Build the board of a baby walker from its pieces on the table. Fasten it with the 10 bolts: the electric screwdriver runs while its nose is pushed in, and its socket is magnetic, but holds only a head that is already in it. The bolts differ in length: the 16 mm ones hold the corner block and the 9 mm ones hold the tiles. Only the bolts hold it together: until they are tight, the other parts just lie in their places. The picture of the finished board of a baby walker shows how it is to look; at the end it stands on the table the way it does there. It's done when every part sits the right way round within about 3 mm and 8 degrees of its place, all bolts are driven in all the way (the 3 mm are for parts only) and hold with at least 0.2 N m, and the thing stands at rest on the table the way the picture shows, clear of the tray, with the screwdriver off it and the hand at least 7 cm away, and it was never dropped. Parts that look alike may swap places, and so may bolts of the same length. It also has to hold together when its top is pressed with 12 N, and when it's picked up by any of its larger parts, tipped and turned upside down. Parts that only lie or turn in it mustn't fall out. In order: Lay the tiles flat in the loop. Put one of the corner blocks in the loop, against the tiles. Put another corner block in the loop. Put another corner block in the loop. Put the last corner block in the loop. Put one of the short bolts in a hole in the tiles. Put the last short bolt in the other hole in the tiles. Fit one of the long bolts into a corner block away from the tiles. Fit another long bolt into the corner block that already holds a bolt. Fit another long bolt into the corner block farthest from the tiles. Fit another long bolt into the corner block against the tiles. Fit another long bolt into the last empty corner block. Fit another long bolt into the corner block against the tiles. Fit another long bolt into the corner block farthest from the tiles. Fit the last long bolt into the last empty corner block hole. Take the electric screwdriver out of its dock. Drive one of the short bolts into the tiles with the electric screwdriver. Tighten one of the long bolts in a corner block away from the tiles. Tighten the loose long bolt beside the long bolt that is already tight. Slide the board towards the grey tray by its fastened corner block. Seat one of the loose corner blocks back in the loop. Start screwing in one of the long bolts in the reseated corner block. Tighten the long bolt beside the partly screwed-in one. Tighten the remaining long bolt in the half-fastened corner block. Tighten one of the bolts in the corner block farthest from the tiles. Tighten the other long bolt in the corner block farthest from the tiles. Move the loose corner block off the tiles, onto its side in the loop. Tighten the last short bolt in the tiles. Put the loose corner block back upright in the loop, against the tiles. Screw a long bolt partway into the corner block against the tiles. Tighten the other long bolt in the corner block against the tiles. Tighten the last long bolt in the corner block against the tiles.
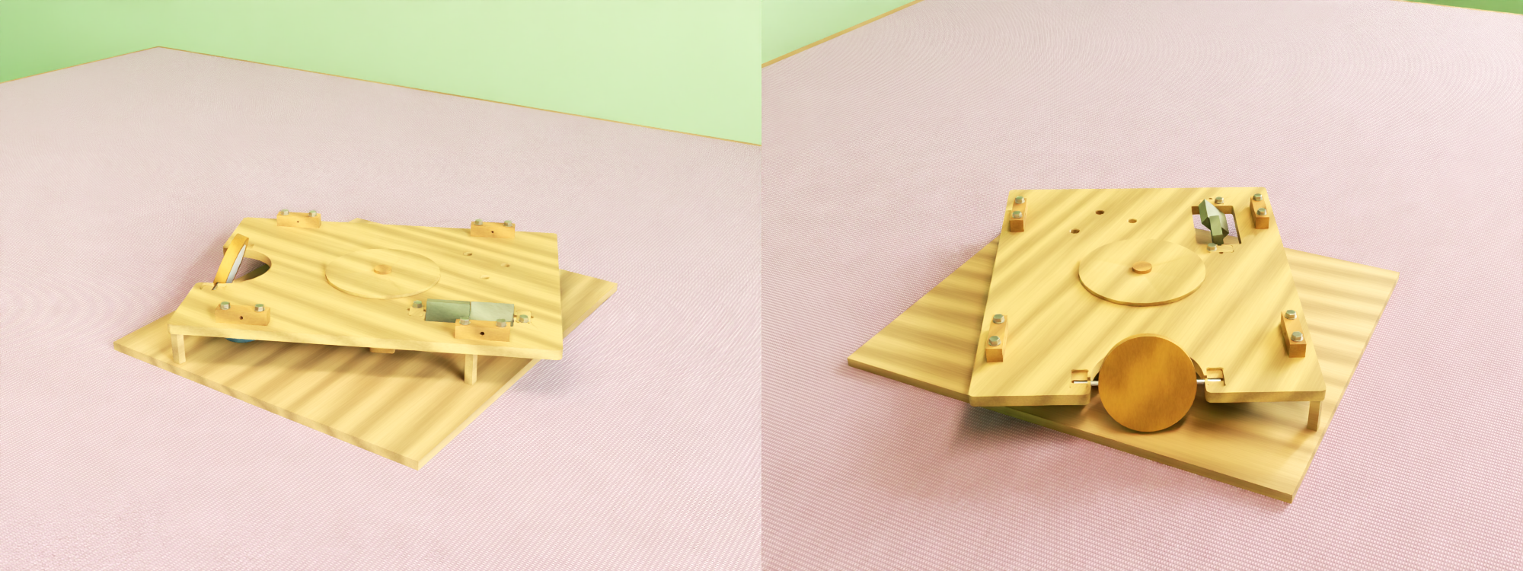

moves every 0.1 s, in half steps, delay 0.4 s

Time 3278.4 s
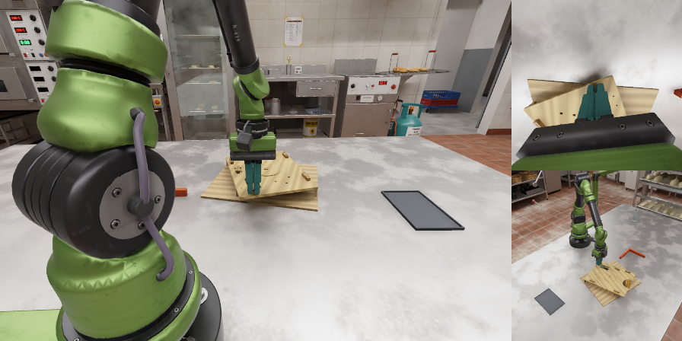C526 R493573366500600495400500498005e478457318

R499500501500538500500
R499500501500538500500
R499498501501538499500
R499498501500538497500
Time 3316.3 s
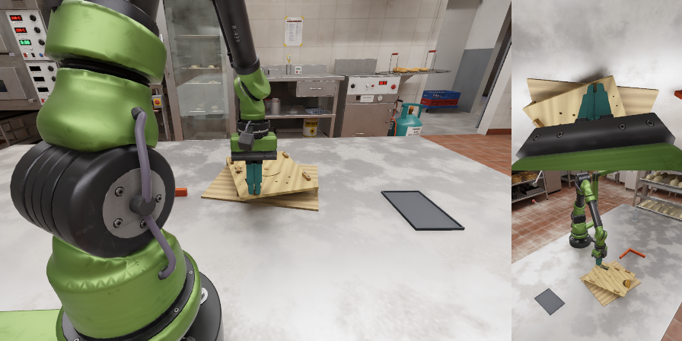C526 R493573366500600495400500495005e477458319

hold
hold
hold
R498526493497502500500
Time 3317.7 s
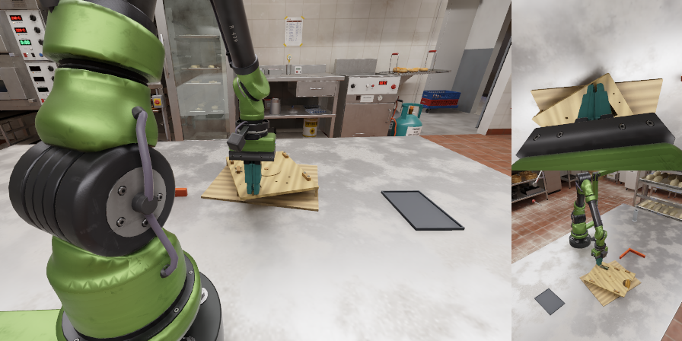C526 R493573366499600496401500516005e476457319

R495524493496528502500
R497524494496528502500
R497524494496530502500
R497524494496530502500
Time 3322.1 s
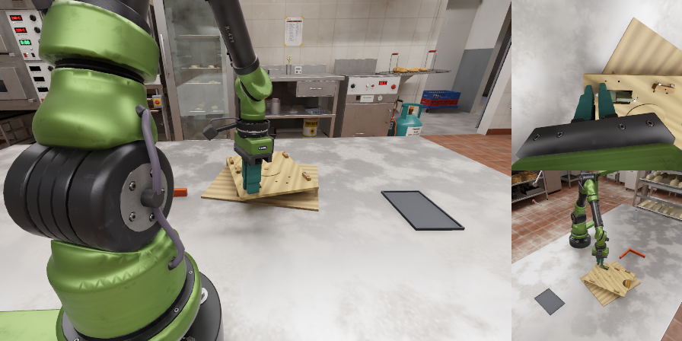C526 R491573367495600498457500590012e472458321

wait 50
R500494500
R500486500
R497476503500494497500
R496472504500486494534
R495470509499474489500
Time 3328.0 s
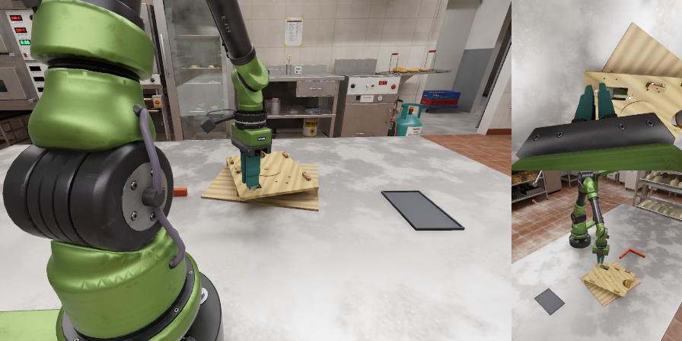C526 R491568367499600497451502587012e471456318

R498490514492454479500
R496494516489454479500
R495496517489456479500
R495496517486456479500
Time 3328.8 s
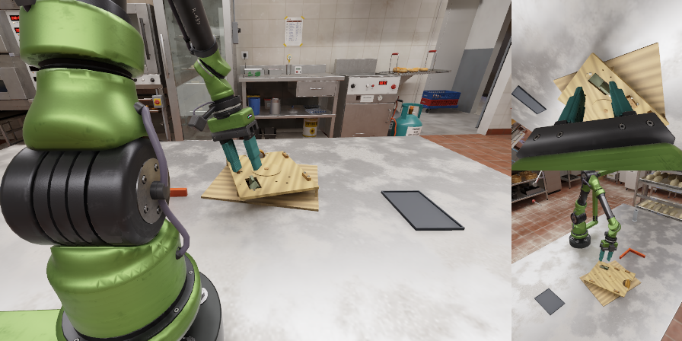C526 R489562374530595495413529539046e464456318

R495498517478460480500
R495500517476460478500
R494500516476462478500
R495500514475462480500
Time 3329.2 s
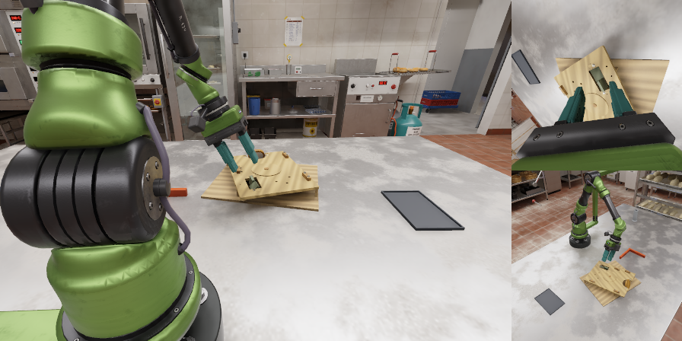C526 R488561377545589496411546505046e461457322

R496500516474464479500
R495500517474464479500
R494502516471466479500
R494502516468468479500
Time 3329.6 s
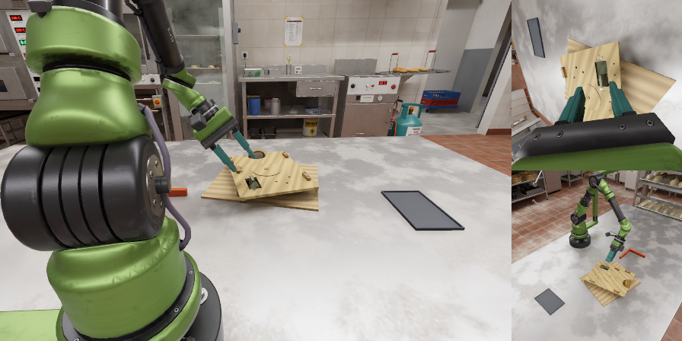C526 R487561381560580496423557472046e457460327

R494502516468468479500
R492502515468470479500
R492502515468470479500
R494502516466472478500
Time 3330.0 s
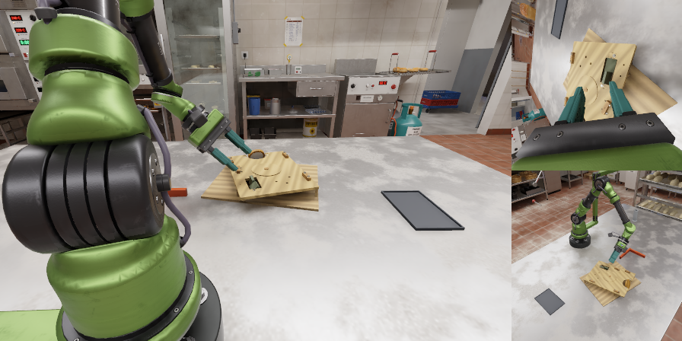C526 R486561384572569498443558442046e452464332

R492504517465474476500
R494506516465476476500
R492506515464476478500
R492508515462478476500
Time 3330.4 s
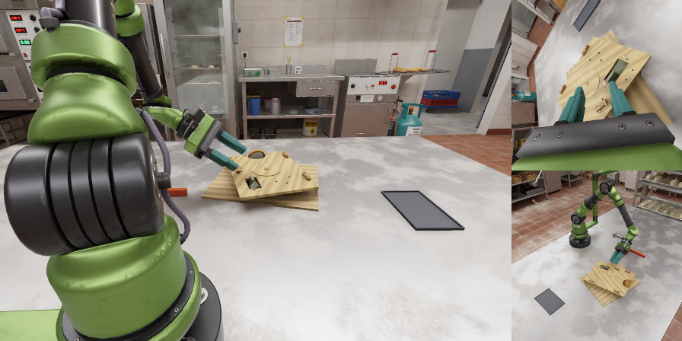C526 R484562387583556500468548418046e446469337

R491508516462480476500
R492508515465484479500e477536519
R494506513471486482500
R498506509480490487500
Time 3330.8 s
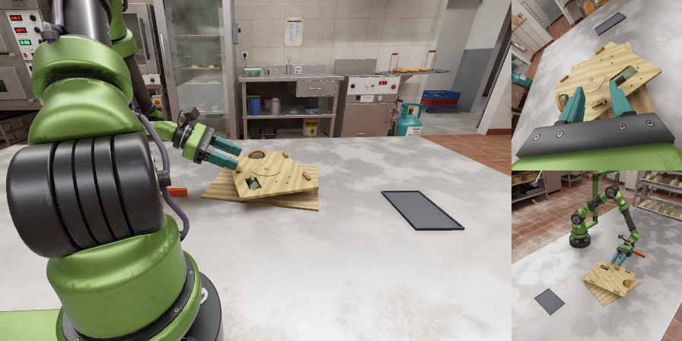C526 R483563391591541503490527404046e439476342

R499504504488494492500
hold
R500502500499500499500
R500500500
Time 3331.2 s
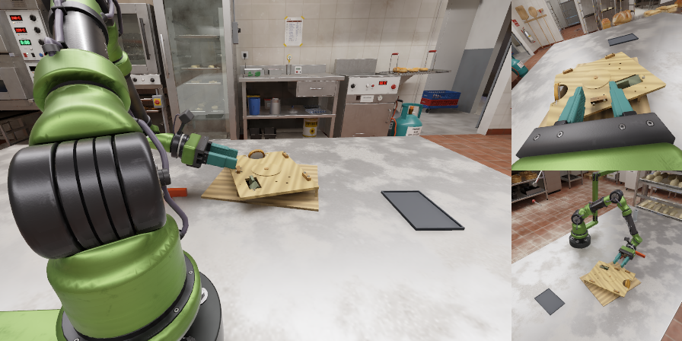C526 R481564394595529505503506400046e434484346

R500500500500500500500
hold
hold
hold
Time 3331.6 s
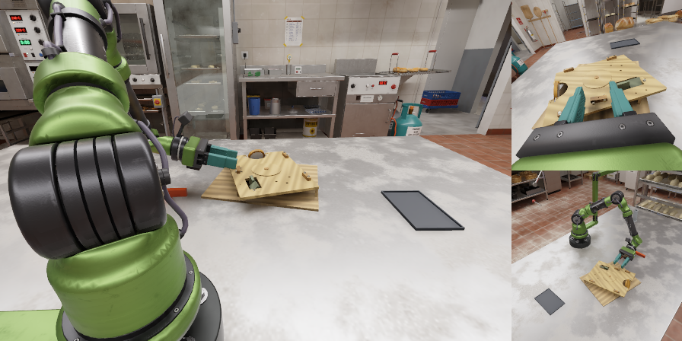C526 R481565394596526506506500400046e432486347

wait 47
R500502500
R503504500
R504506501
R506508500
R506508500500498500500
R504510501
R501508501
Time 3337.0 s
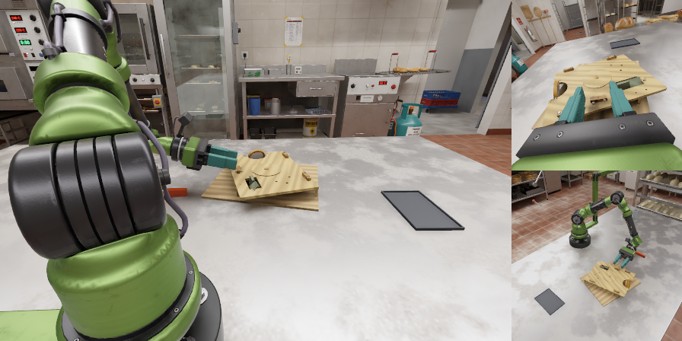C526 R481565394596526506506500400046e432486347

R500508503
R499506501
R500506500
R501506499
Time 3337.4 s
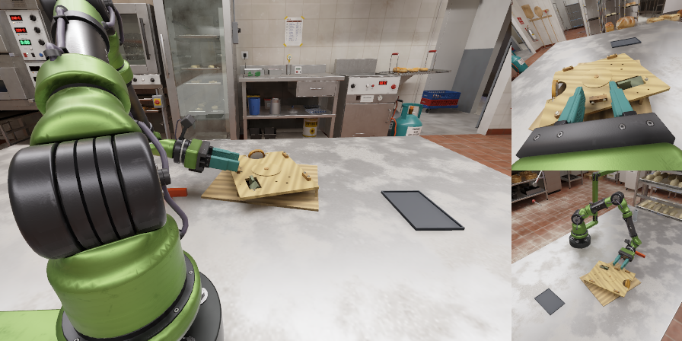C526 R483567394596526507507500400046e432487348

R501508499
R501508499
R501508499
R501506499
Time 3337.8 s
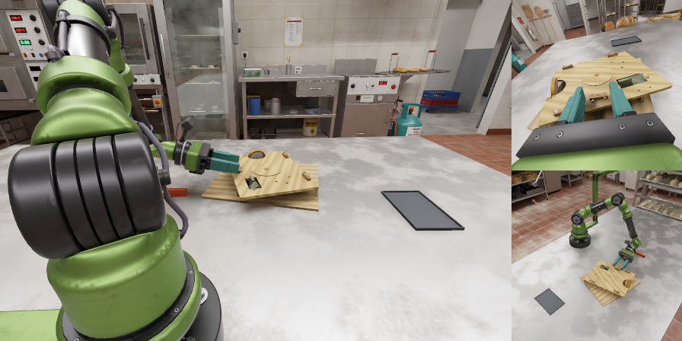C526 R483568394596526507507500400046e432488349

R500500500
hold
hold
hold
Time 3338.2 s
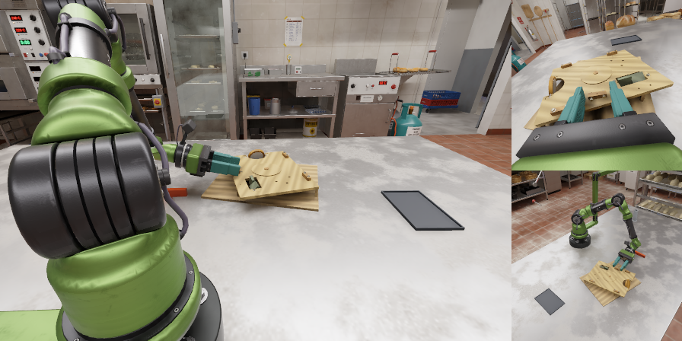C526 R483570394596526507507500400046e432489349

hold
hold
hold
hold
hold
R499500501
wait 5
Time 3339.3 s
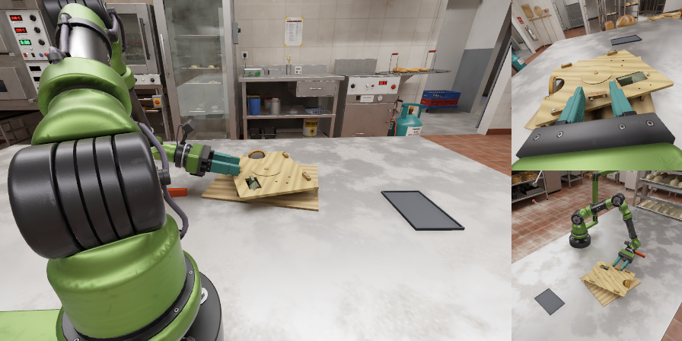C526 R483570394596526507507500400046e432489349

R500500500500500500497
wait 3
R500500500500500500497
hold
R500500500500500500497
hold
R499500499500500500497
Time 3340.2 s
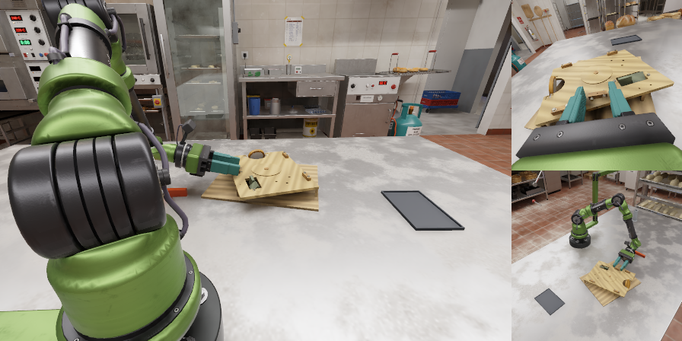C526 R483570394596526507507500400043e432489349

hold
R500500500500500500497
hold
hold
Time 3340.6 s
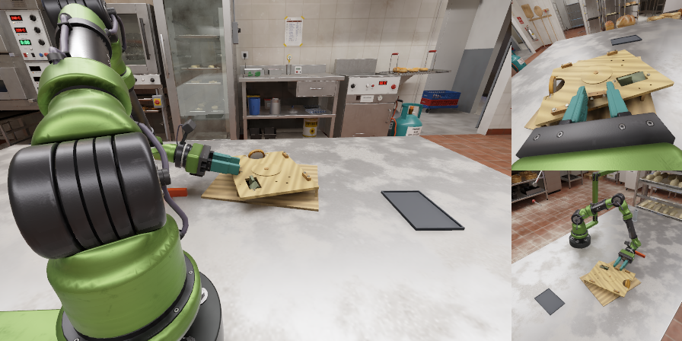C526 R483570394596526507507500400037e432489349

hold
hold
hold
hold
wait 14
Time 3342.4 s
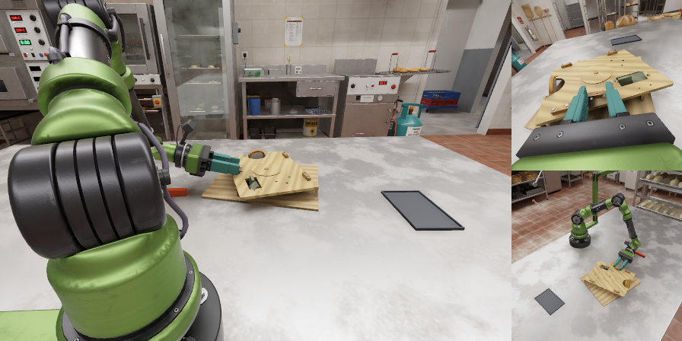C526 R483570394596526507507500400034e432489349

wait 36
R500498500
R499494501
R500490500500500503500
R500488500500500506500
R500488500499500513500
R501488501500500521500
R503488500499500528500
R501488501499500531500
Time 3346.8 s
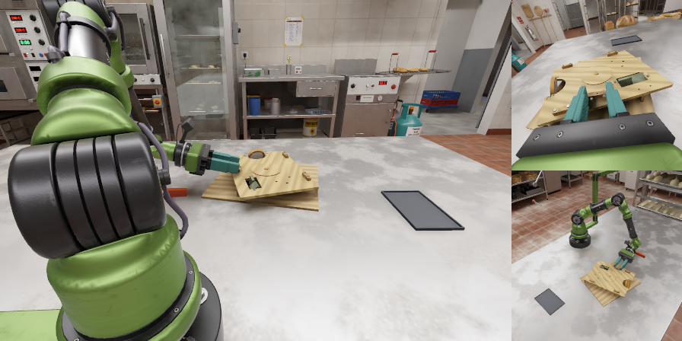C526 R483569394596526507507500400034e432488349

R503488500501502531500
R501488499506506527500
R501492496512510522500
R501494493518514516500
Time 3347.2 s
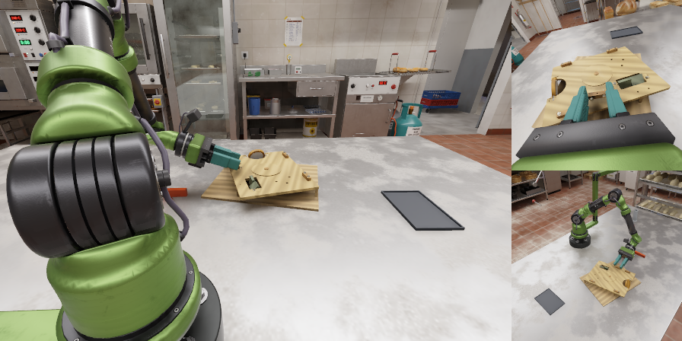C526 R483566394591540507507500400034e438480346

R501494493522516512500
R500496492524520509500
R500496492526520510500
R501496490526520510500
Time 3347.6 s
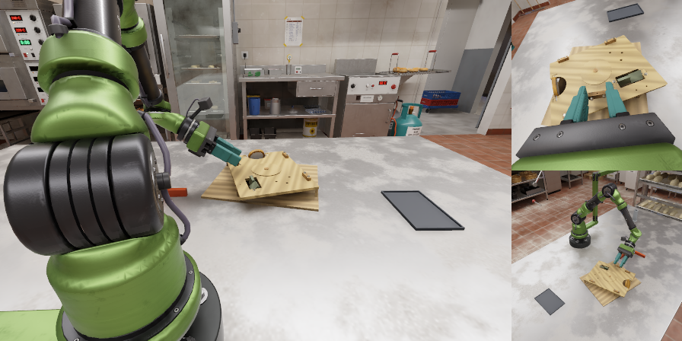C526 R483564394583556506504504400034e446472341

R500496492524520509500
R500498492523522510500
R500498492523522510500
R500496492524522509500
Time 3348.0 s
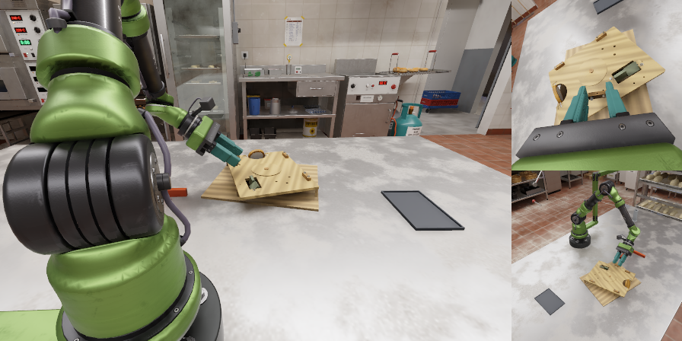C526 R483563392578563505488523403034e448469338

R500498492524522509500
R502498491523522510500
R501498490522524509500
R500496492522524509500
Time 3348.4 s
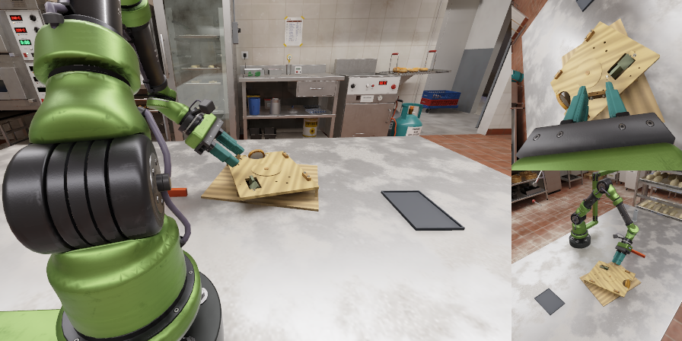C526 R483562391574567505473536411034e450467335

R501498490522524509500
R501500490522524509500
R501500490522524509500
R501500490522524509500
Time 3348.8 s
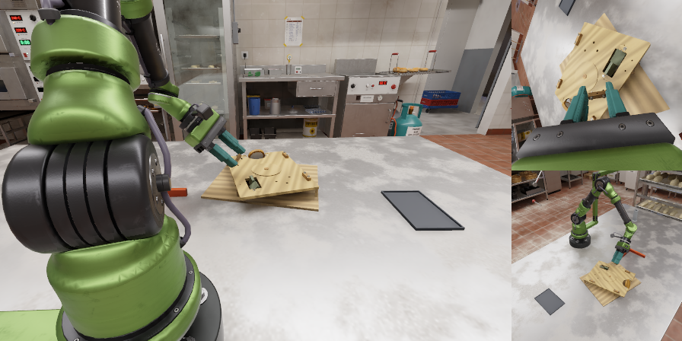C526 R483562389570571505454550426034e452465333

R500500492520524510500
R500500492520526510500
R500500492520526510500
R501502490519526509500
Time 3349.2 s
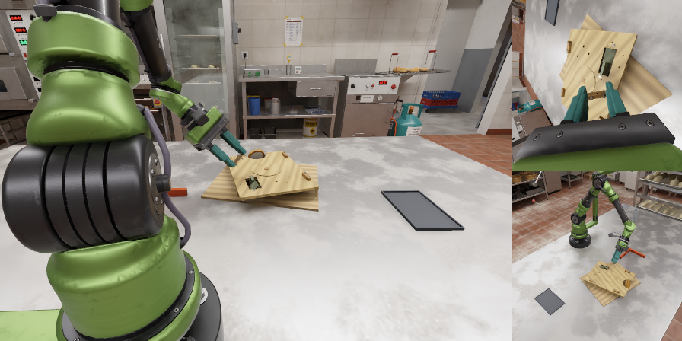C526 R483562387566575505439557445034e453463330

R500500492519526509500
R500500492519526509500
R500500492519526509500
R501500493519526509500
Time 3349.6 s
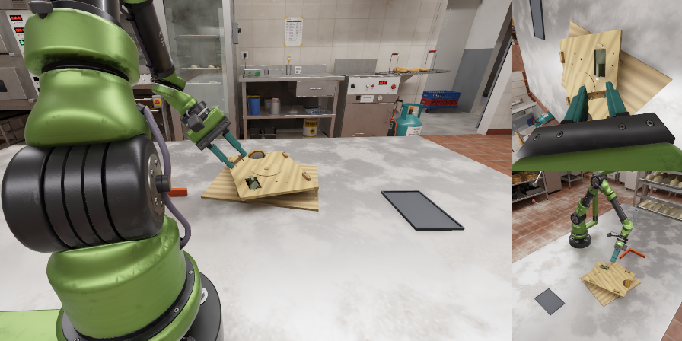C526 R483562385561579505426559466034e454461328

R498498493519528509500
R498498493517528510500
R498500493517528510500
R500500492516528509500
